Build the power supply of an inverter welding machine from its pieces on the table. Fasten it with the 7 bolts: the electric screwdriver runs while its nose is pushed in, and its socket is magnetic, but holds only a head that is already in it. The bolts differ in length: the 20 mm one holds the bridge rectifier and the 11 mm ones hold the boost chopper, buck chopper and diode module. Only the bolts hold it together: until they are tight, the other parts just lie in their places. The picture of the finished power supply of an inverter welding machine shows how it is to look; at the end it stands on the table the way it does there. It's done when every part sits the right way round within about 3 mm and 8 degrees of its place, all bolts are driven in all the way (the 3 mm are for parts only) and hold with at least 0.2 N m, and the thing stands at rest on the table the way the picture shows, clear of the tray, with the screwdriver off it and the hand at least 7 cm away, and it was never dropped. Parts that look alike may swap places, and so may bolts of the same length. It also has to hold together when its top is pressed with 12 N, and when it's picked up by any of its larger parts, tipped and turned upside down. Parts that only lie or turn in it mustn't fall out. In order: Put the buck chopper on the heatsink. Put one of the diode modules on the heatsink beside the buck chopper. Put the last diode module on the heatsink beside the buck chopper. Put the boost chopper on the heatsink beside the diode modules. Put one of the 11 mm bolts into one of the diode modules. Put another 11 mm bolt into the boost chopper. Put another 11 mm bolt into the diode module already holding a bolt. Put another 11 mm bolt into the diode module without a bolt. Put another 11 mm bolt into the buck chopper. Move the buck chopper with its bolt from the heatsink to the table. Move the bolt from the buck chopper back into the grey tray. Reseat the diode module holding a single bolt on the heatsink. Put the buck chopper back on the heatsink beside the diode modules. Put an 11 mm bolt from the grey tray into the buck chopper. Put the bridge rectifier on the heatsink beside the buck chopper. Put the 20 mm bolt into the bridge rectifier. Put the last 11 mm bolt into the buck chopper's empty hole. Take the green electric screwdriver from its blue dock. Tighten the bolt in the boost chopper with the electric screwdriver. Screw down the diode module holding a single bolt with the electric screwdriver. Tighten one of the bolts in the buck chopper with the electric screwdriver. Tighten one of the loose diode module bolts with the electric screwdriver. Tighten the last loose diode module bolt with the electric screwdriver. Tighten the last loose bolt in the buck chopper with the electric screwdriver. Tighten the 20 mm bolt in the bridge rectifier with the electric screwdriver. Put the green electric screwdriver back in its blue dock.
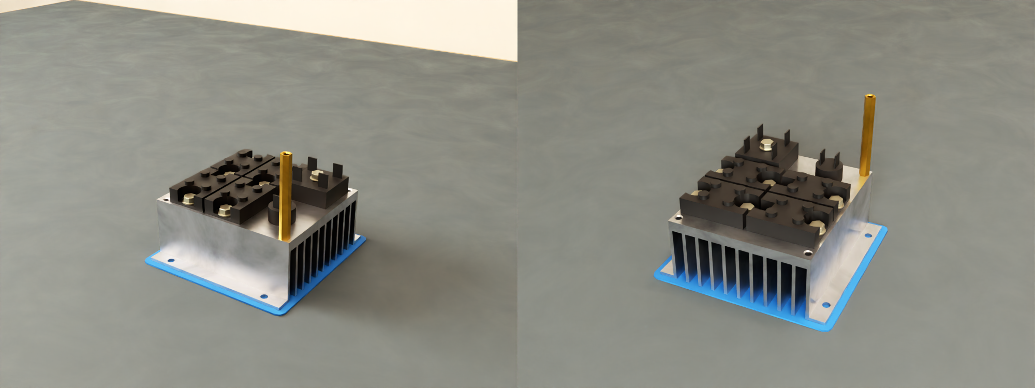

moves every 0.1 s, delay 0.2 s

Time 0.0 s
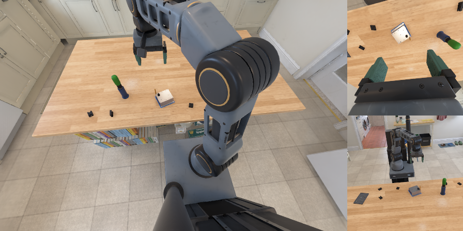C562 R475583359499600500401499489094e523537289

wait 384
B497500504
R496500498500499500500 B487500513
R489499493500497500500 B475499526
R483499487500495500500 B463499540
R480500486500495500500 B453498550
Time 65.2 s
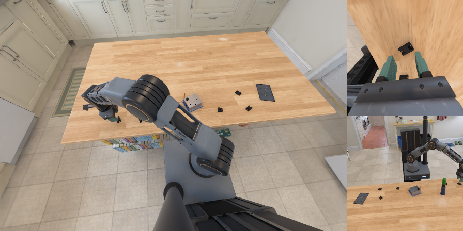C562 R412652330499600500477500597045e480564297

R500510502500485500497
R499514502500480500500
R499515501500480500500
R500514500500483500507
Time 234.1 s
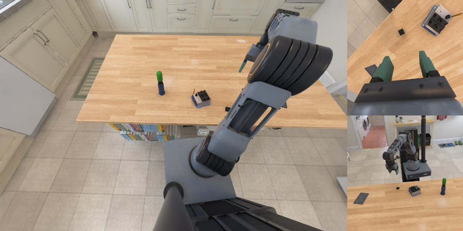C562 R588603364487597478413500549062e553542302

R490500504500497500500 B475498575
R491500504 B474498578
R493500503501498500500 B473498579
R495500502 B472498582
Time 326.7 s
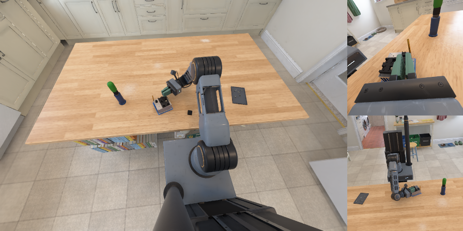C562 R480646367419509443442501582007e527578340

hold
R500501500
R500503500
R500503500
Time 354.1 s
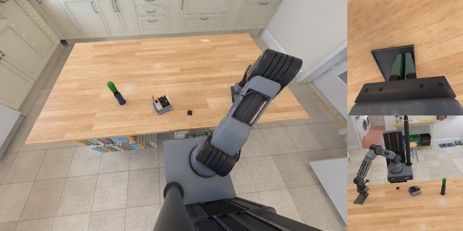C562 R604661368498599485401500512007e568560319

R474473496500510507500
R465469495501514510500
R457467495501516512500
R452468495499517514500
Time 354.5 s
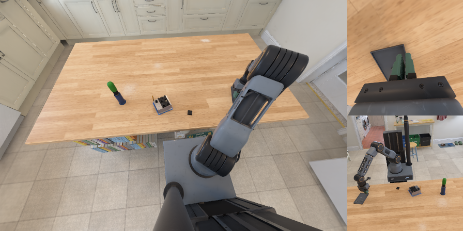C562 R597652367491599486402494521007e564554315

R450472495498516516500
R448478494496515517500
R445483493493514518500
R443490492490512519500
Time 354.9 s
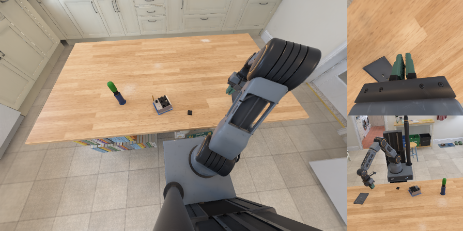C562 R578639365469595491413476544007e557546307

R442496491488511520500
R441498491487510520500
R440498491485509520500
R440497492483507519500
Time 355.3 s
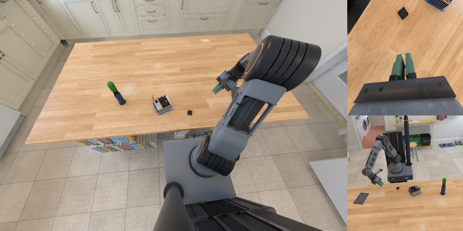C562 R554634361444582487431463562007e552544306

R441496492481506519500
R443497491480505518500
R445499491479504517500
R445502491478503516500
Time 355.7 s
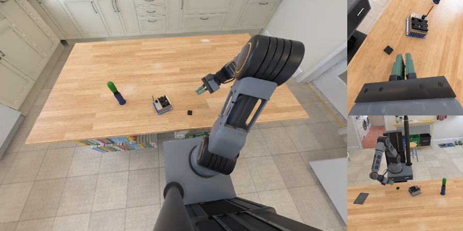C562 R528633358422559477449463578007e548546310

R445505492476502515500
R449509492477501513500
R456513492480500511500
R467514493485499508500
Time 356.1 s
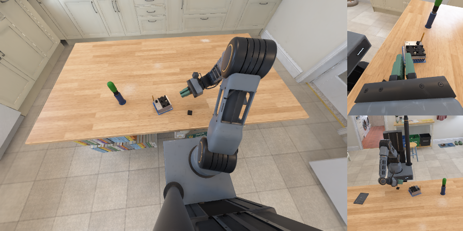C562 R505633354411530466460480589007e542551319

R477514495490499505500
R487512497494500503500
R495510499
R499507500
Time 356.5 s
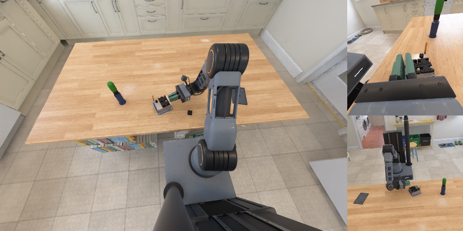C562 R490639351409511461460496592007e536560329

R500505500
hold
R500501500
hold
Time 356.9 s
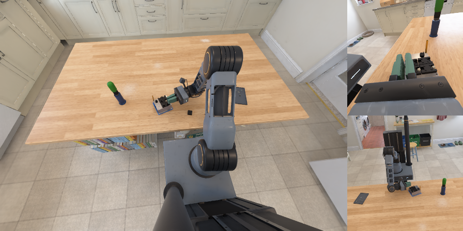C562 R489642351408509461460498592007e535563331

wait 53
R499501500
R499503500
R499505500
R499507500
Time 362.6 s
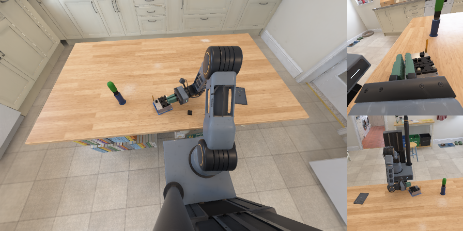C562 R489642351408509461460498592007e535563331

R499507500
R500505500
R501503500
R500503500
